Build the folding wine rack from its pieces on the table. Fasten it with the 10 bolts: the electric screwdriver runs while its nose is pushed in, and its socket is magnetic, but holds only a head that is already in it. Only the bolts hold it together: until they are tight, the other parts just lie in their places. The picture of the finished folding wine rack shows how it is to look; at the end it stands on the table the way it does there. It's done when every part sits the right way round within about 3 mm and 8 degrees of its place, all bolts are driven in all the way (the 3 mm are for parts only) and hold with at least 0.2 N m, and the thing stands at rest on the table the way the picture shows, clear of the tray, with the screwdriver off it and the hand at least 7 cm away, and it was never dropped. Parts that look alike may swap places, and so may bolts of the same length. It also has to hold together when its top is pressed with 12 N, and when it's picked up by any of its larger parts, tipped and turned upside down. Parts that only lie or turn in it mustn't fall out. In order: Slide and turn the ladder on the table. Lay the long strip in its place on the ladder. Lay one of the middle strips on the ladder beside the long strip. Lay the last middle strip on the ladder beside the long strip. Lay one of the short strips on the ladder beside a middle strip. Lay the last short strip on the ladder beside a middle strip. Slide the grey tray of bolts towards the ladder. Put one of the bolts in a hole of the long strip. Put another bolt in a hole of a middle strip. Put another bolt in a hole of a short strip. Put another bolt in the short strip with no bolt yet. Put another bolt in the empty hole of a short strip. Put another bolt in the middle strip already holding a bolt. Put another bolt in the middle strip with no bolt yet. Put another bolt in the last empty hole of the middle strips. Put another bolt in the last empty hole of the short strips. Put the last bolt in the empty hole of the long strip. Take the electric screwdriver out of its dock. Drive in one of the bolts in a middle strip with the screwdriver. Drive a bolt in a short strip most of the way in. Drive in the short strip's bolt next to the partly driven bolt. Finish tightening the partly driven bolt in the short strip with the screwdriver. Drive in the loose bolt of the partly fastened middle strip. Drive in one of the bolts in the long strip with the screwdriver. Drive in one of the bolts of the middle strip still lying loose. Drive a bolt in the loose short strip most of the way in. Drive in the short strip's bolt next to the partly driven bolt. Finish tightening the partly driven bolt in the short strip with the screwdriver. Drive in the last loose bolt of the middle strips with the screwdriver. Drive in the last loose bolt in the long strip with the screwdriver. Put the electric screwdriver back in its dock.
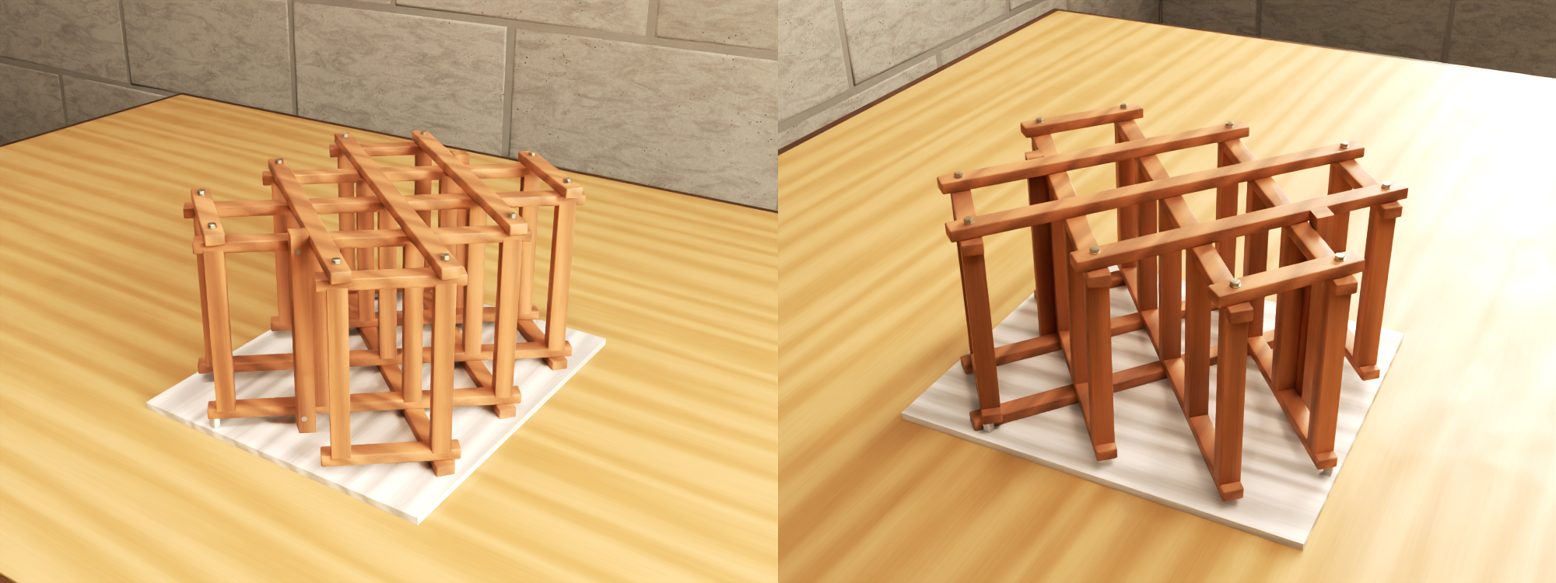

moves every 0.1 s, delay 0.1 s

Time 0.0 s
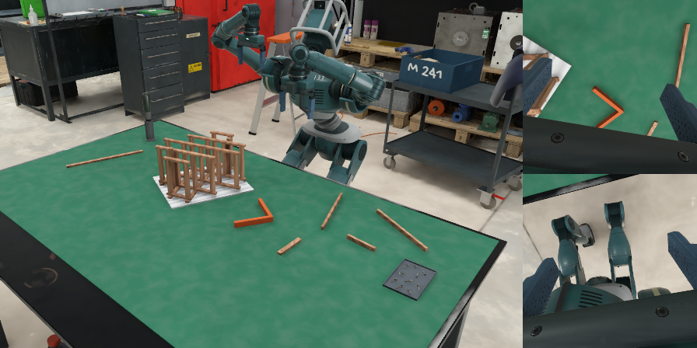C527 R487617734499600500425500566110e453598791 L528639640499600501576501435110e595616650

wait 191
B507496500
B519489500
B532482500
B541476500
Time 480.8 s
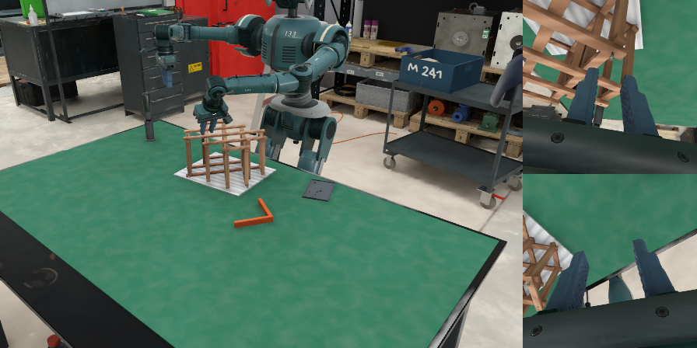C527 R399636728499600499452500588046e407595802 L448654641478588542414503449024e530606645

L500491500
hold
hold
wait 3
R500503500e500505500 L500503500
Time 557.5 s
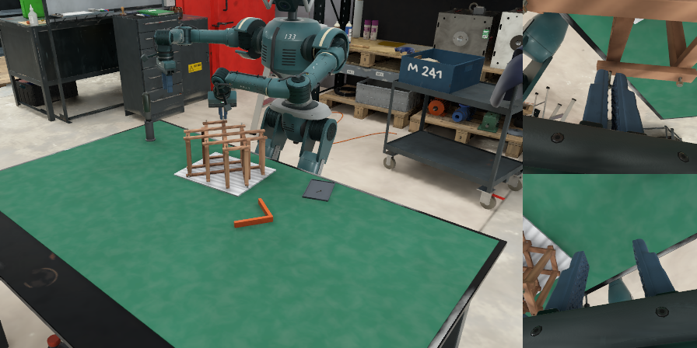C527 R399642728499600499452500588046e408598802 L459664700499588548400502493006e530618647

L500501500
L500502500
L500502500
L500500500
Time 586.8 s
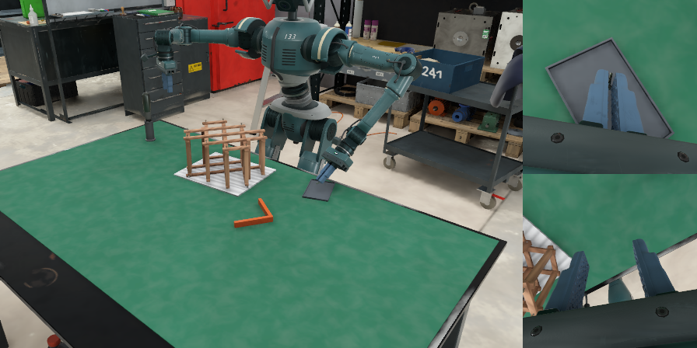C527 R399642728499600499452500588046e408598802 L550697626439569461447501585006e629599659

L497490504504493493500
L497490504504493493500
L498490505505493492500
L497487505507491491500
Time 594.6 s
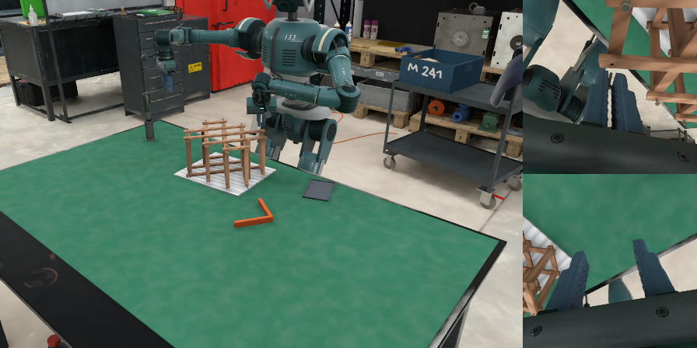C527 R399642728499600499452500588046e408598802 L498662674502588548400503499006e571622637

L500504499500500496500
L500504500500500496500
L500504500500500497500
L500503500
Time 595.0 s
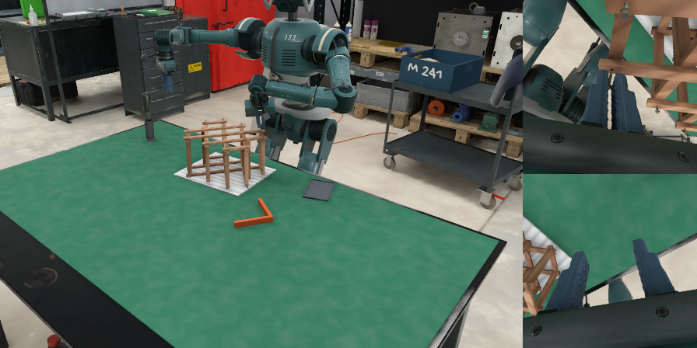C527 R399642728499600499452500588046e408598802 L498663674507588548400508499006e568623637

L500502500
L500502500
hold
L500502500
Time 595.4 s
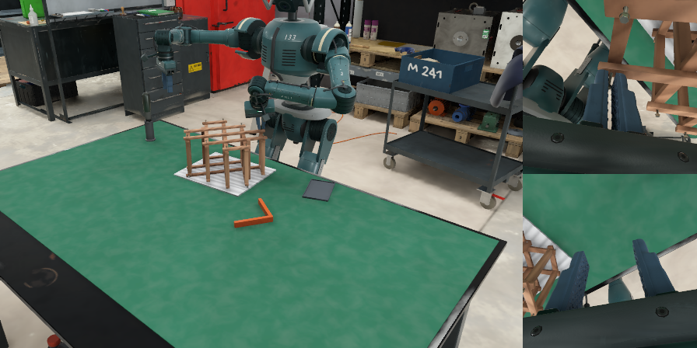C527 R399642728499600499452500588046e408598802 L498664674507588548400509499006e568623637

L500502499
L500502499
L500502500
L500503500
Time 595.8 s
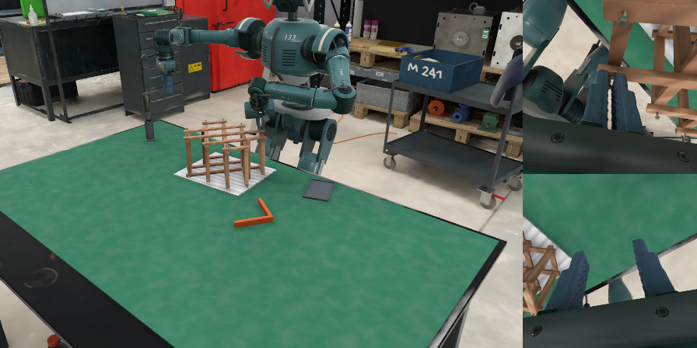C527 R399642728499600499452500588046e408598802 L498665674507588548400509499006e568623637

L499503500
hold
hold
L500500500
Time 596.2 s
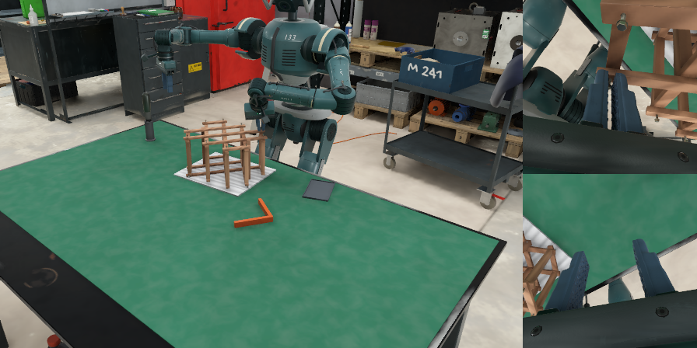C527 R399642728499600499452500588046e408598802 L498666674507587548400509499006e568624637

hold
hold
hold
hold
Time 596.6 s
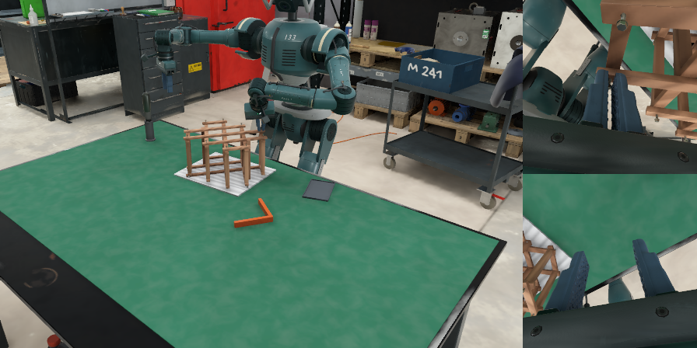C527 R399642728499600499452500588046e408598802 L498666674507588548400509499006e568624637

hold
L500500500500500500507
hold
L500500500500500500515
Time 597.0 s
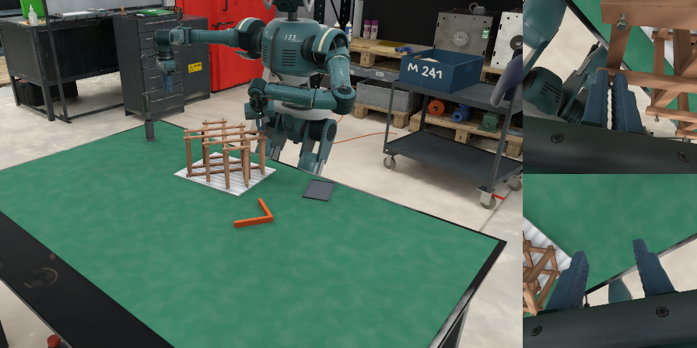C527 R399642728499600499452500588046e408598802 L498666674507588548400509499006e568624637

L500500500500500500504
L500499500
L499499500500500500493
L500496500500500500508
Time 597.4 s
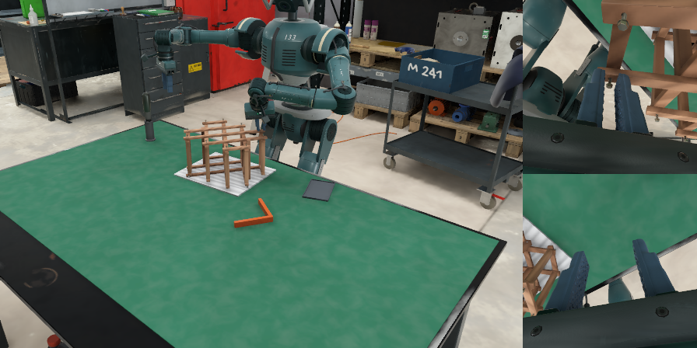C527 R398642728499600499452500588046e408598802 L498666674507588548400509499013e568624637

L500493500
L500492500500500500504e499493498
L500493501
L500495501
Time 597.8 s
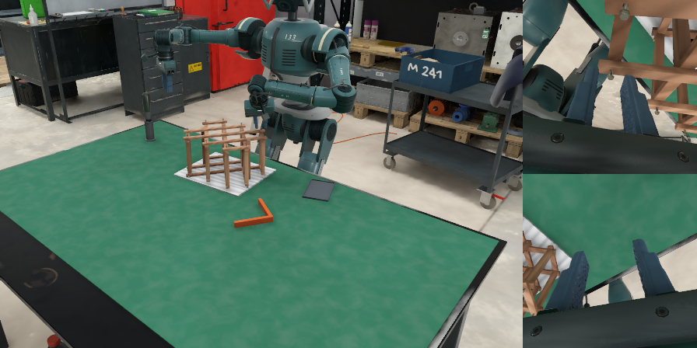C527 R398642728499600499452500588046e408598802 L498663674507588548400509499024e568621636

hold
hold
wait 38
L500496500
L500486500
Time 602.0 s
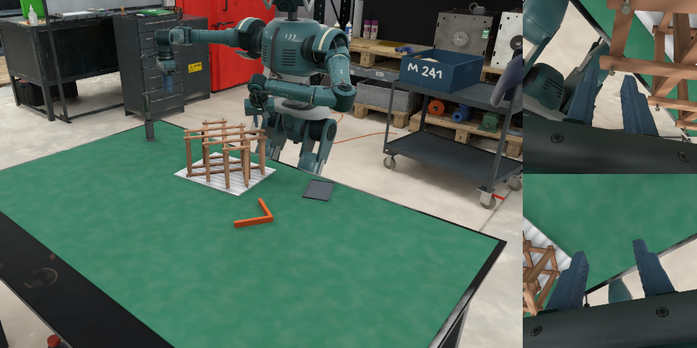C527 R399642728499600499452500588046e408598802 L498662674507587548400509499024e568621636

L500477500
L501474500
L501479500
L500489500
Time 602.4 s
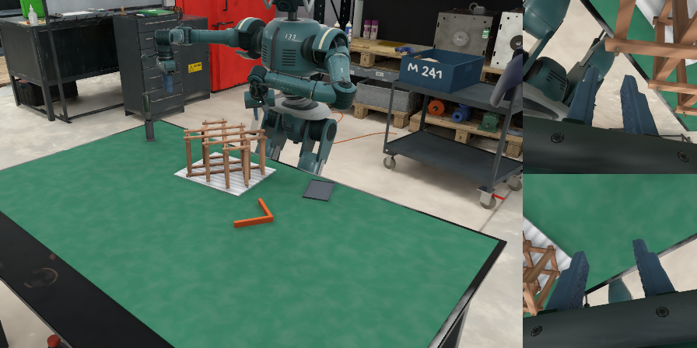C527 R399642728499600499452500588046e408598802 L498652674507588548400509499024e567617635

hold
hold
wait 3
B500501500
B500506500
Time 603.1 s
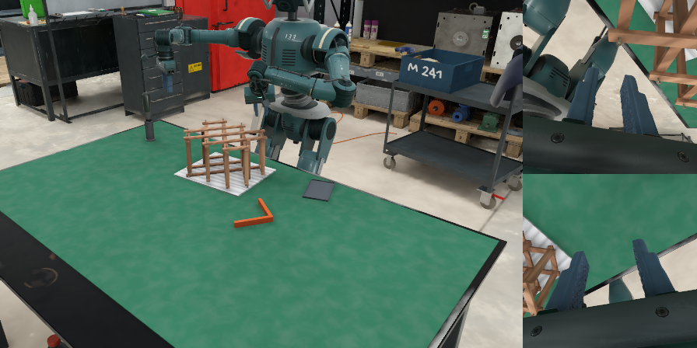C527 R399642728499600499452500588046e408598802 L498651674507588548400509499024e567617635

B500513500
B500521500
B500526500
B500530500
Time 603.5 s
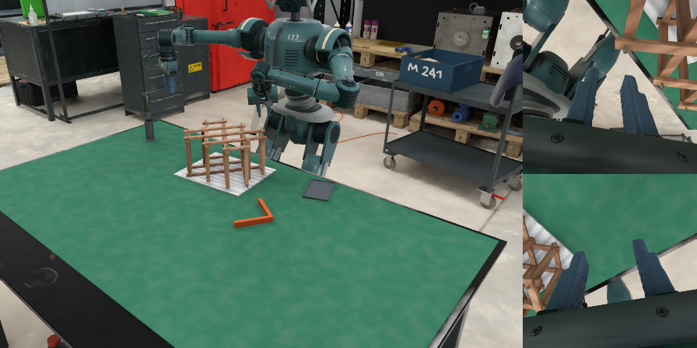C527 R404642723499600499452500588046e414598797 L503651670507588548400509499024e573617630

B500530500
B500528500
B500523500
B500517500
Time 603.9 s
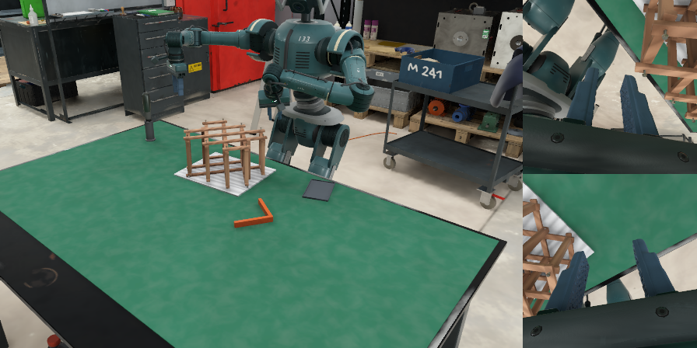C527 R414642715499600499452500588046e423598789 L513651661507587548400509499024e582617622

B500509500
hold
hold
hold
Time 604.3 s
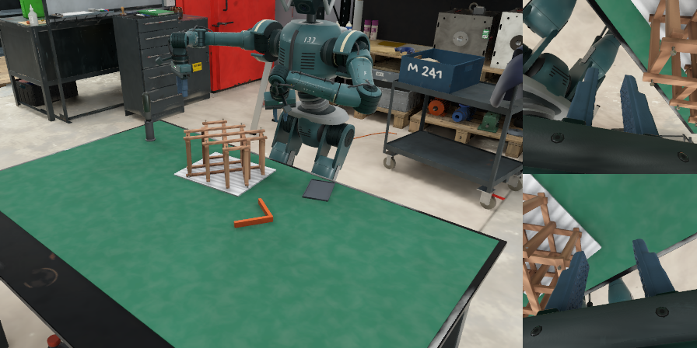C527 R416642712499600499452500588046e425598787 L516651659507587548400509499024e584617620

hold
hold
hold
hold
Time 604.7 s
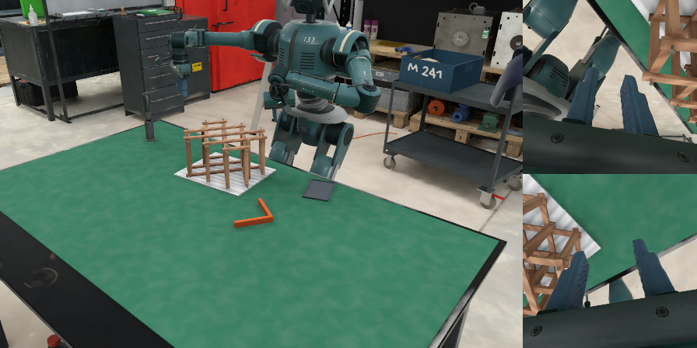C527 R416642713499600499452500588046e425598787 L515651659507588548400509499024e584617620

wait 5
R500502500 L500502500
R500507500e500507500 L500507500e500507500
R500512500e500513500 L500512500
R500512500 L500512500
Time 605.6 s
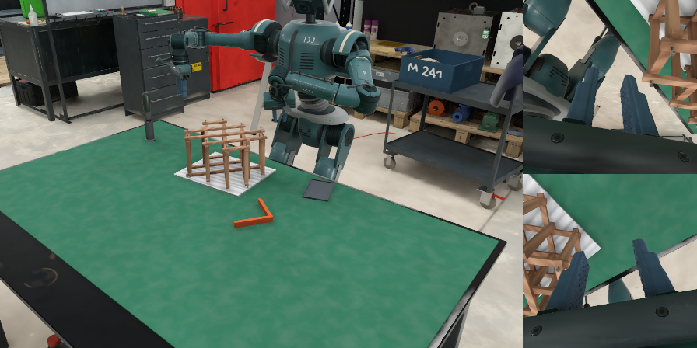C527 R416644713499600499452500588046e425601787 L516653659507588548400509499024e584620620

hold
hold
hold
hold
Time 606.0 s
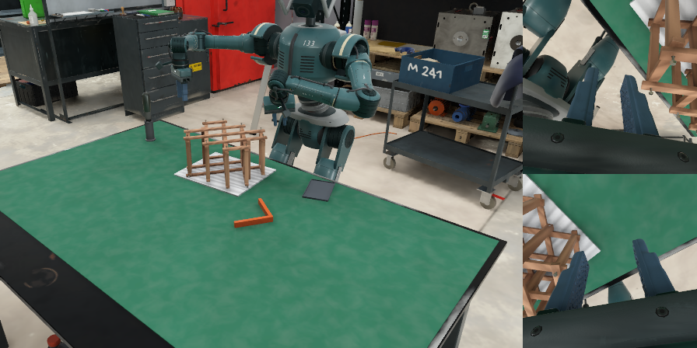C527 R416646713499600499452500588046e425602788 L516655659507588548400509499024e584621620

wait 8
R500500500500500500505
R498500501500499500500 L501500498499498500500
R495500504500498500500 L503499494499496500500
R490500509500496500500 L505498488497492500500
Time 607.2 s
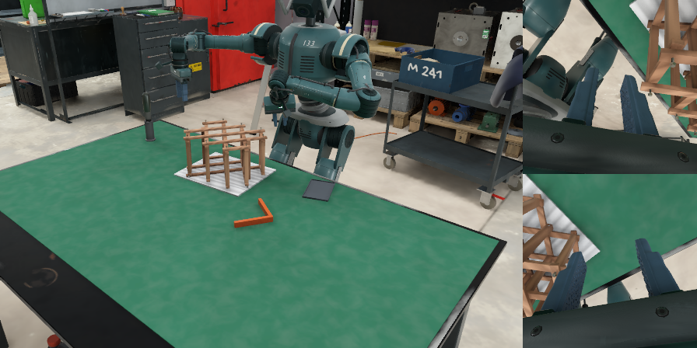C527 R415646713499600499451500587051e425602788 L516655658506588547401509496024e586621620

R486499514500494500505 L508497483495488500500
R482499517500492500500 L510496479494486500500
R481499517500492500504 L511496477494484500500
R480498518500492500500 L511496476494483500500
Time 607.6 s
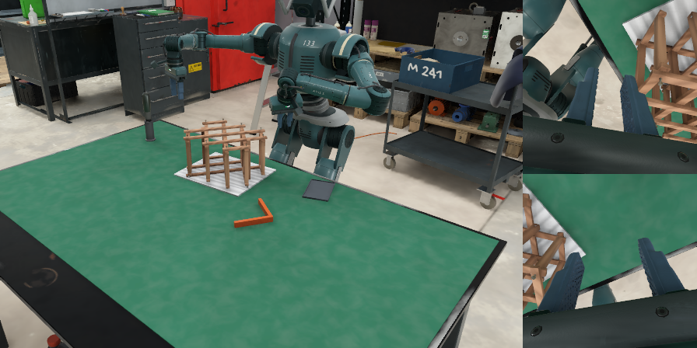C527 R409646719499600499443500582060e426602792 L520654651498591541403508478024e593618620

R480498518500491500504 L511496476494484499500
R480499518500491500500 L512496476494484498500
R479499518500492500504 L512496475494484498500
R480498518500492500500 L512496475495484498500
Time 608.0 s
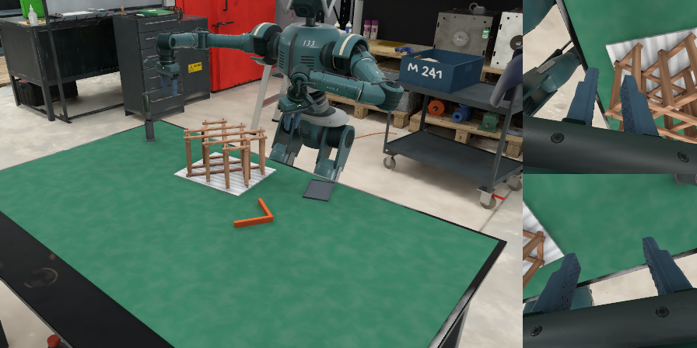C527 R398645728499600499431501573068e428602797 L526652639490595530414506450024e605614621

R480499518501492501504 L512496475495484497500
R480499518501492501500 L512496476494483497500
R480499518500491500505 L512495476494483497500
R480499518500491500500 L513495476495484496500
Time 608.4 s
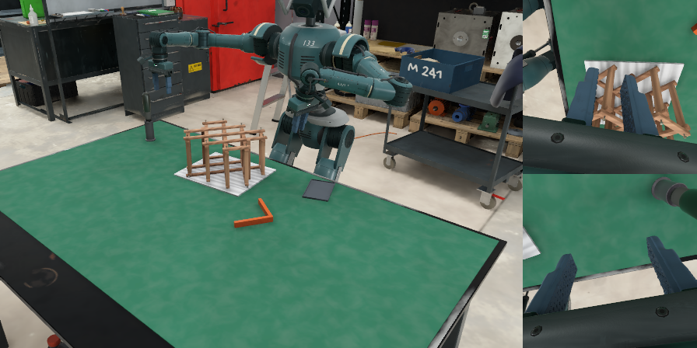C527 R391645735499600499423500564076e429602799 L531650629488597520427505431024e610612622

R480499518500492500504 L513496475495484496500
R480499518500492500500 L513496476495484496500
R480499519500492500504 L514495476496484495500
R480499518500491501500 L513495476496484495500e505492501
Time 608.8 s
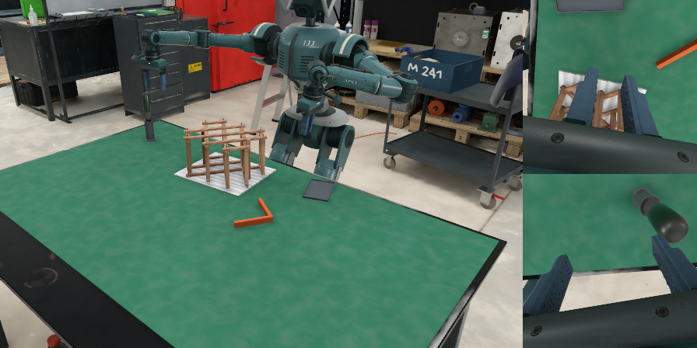C527 R382644743500600499415500553085e429601801 L537648619490599510447503415024e614610623

R479499518500491501504 L513496475496483495500
R480499517501492500500 L514496477496484495500
R482499516501493500500 L513496478497485495500
R485499514500494500500 L511496482498488495500
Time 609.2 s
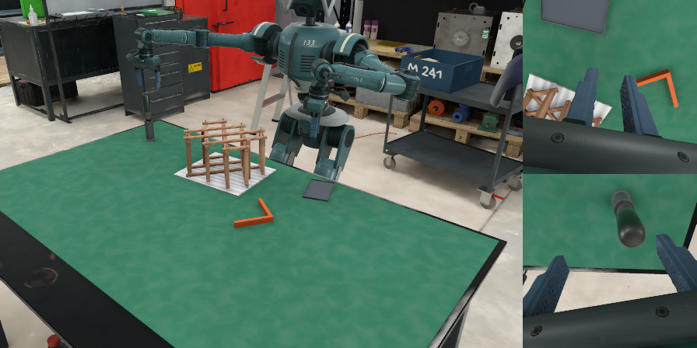C527 R373644751500600499409500542089e429601800 L543646609496600503470502405024e616607623

R489499510500495501500 L508498487498492496500
R494499505 L504499493499495498500
R498499501500499500504
hold
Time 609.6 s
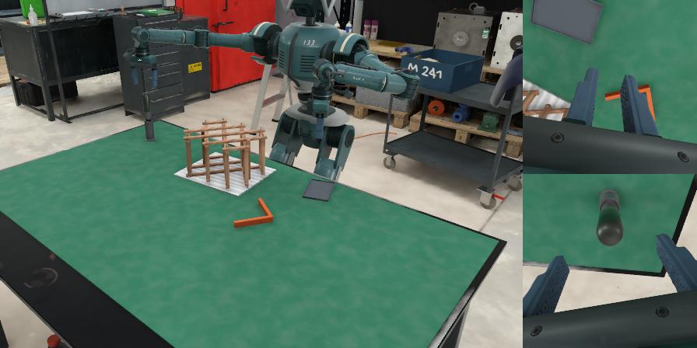C527 R369643755499600499407500536089e429601799 L546645604500600501481501402024e616607623

hold
R500501500500501500497
hold
hold
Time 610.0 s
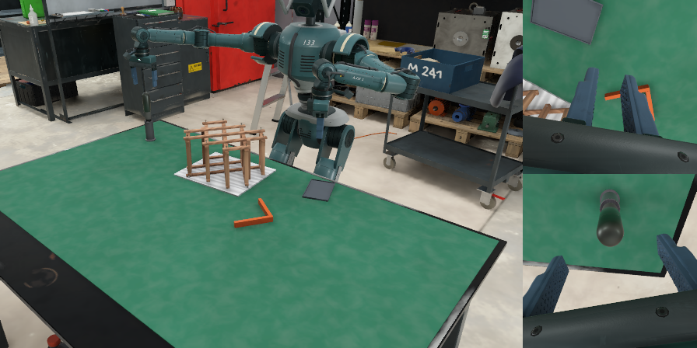C527 R369643755500600499407500537090e429601799 L546645604500600501481501402024e616607623

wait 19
R500500500500500500496
R500502500
R499505500500500500485
R499509500
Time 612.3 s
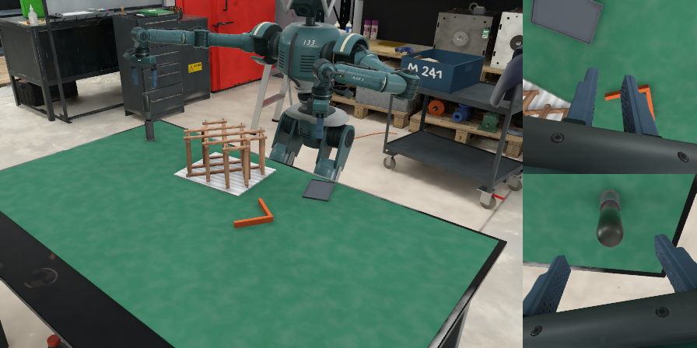C527 R369644755500600499407500537077e429601799 L546645604500600501481501402024e616607623

R499512500500500500487
R500514500
R500518499500500500491
R500523499
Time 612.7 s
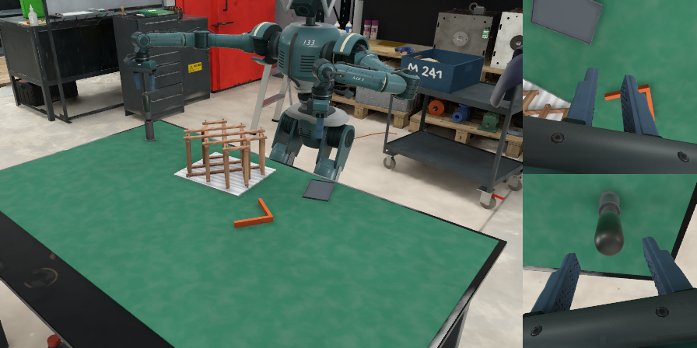C527 R369650755500600499407500537059e429602799 L546645604500600501481501402024e616607623

R500528500500500500495
R500530500
R500529500e500503500
R500524500
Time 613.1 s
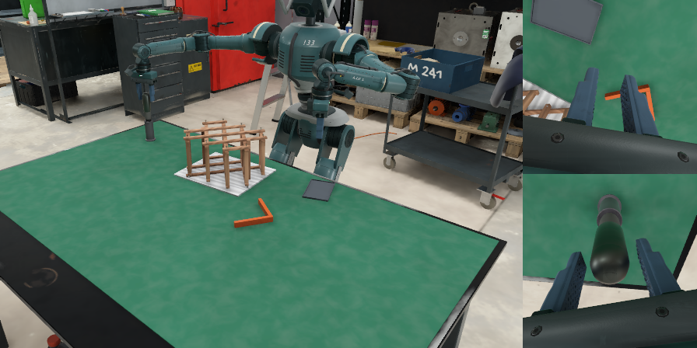C527 R369664754500600500407500537052e429605799 L546645604500600501481501402024e616607623

R500517500
R500511500
R500506500500500501503
hold
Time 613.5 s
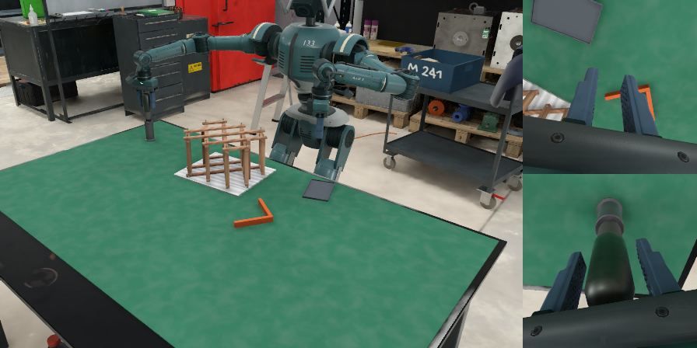C527 R368669754500600499407500537052e429606798 L546645604500600501481501402024e616607623

hold
R500500501500500500495
R500500500500500500460
R500500500500500500460
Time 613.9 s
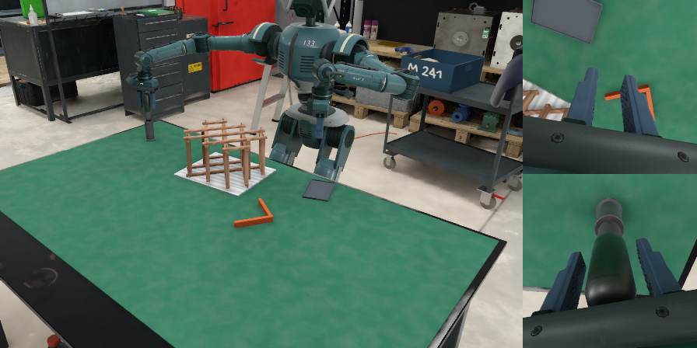C527 R369670755499600500407499537043e429606799 L546645604500600501481501402024e615607623

R500500500500500500460
R500500500500500500466
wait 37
R500498500
R500494500
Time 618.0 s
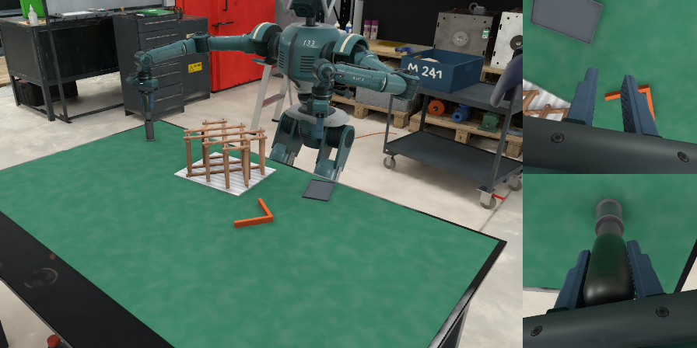C527 R369669754499600500407499537034e429606799 L546645604500600501481501402024e616607623

R500487500
R500477499
R500470499
R500468500
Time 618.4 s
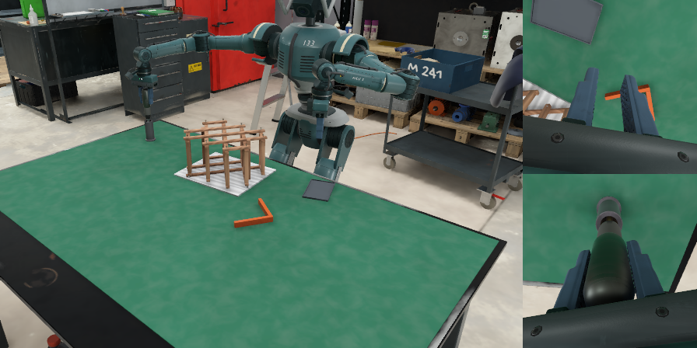C527 R368663754499600500407499537034e429605799 L546645604500600501481501402024e615607623

R500468500
R500468500
R501468499
R502469497
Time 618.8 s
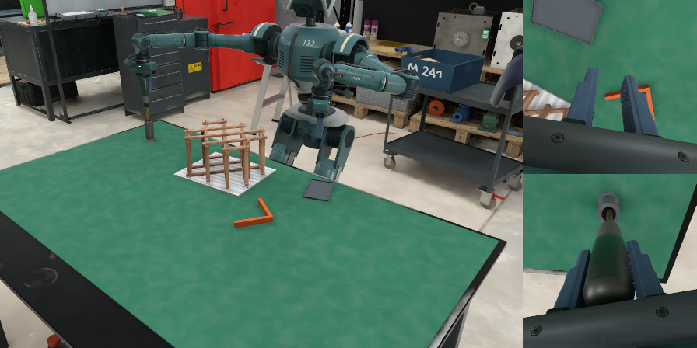C527 R369647754499600500407499537034e429602799 L546645604500600501481501402024e615607623

R505471492
R512475484
R519480475
R524484468499500500500e498494495
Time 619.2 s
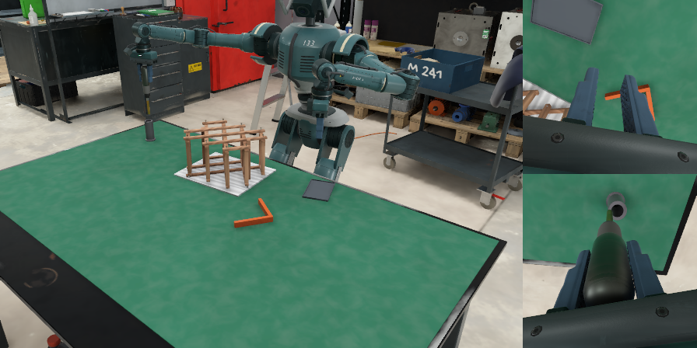C527 R372637749499600499407499537034e428600798 L546645604501600501481501402024e615607623

R528486464
R529487463
R529488463
R529487462499499500500
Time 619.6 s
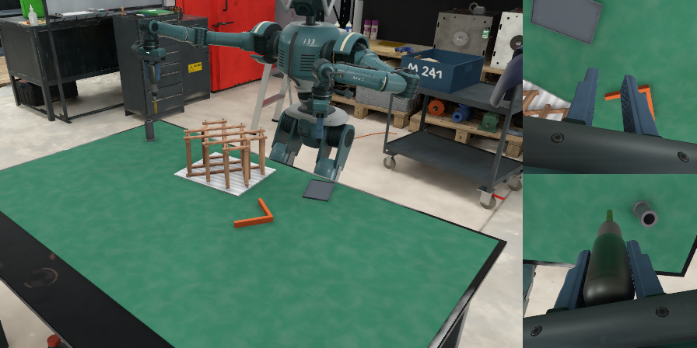C527 R386631732499600499407499537034e426598792 L546645604501600501481501402024e616606623

R529486462e495494482
R530486463499500500500 Le500501500
R530486463e496494477
R529486462
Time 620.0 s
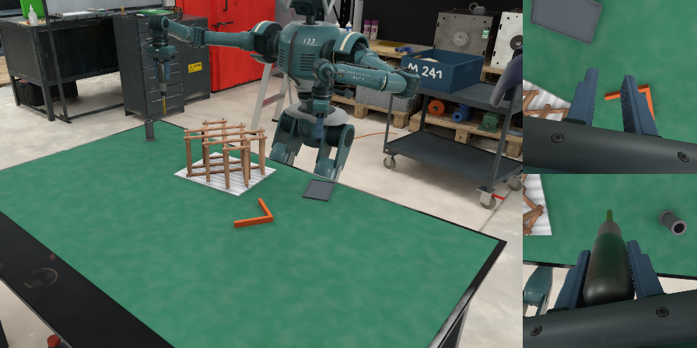C527 R398626717499600497407500537034e425597786 L546645604501600501481501402024e616606623

R528485462499500500500e497490473
R529487463e499486474
R528488464499500500500 Le501497500
R527489464499500500500e501485473
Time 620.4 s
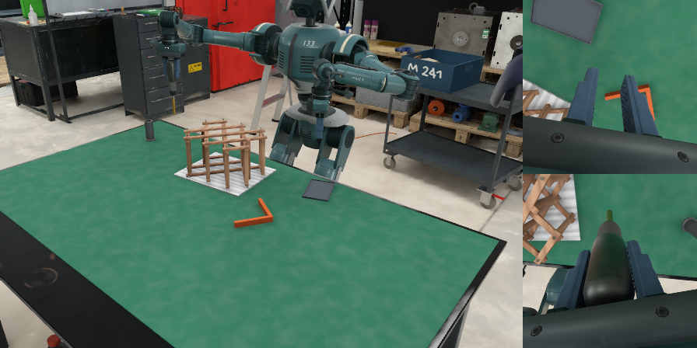C527 R412620699499600497407500537034e424591770 L546645604501600501481501402024e615607623

R524489468
R518492478e503489481
R511494487
R504496494499500500500
